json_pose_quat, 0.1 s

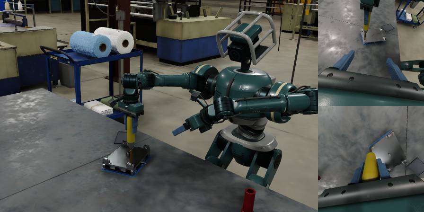R 568 -198 230, -1 0 -100, 1 -100 0, 34. L 514 48 296, 1 -78 -63, -100 -2 0, 90. Base. Camera 1440 791 816, -68 -65 -34, -70 72 3
{"right": {"position": [0.568, -0.198, 0.230], "rotation": [0.001, -1.000, -0.005, 0.003], "gripper": 0.034}, "left": {"position": [0.514, 0.048, 0.296], "rotation": [0.302, 0.644, -0.633, 0.306], "gripper": 0.090}, "base": [0.000, 0.000, 0.000]}

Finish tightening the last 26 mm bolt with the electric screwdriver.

{"right": {"position": [0.569, -0.208, 0.241], "rotation": [0.000, -1.000, -0.005, 0.001], "gripper": 0.000}, "left": {"position": [0.513, 0.048, 0.296], "rotation": [0.301, 0.645, -0.632, 0.306]}}
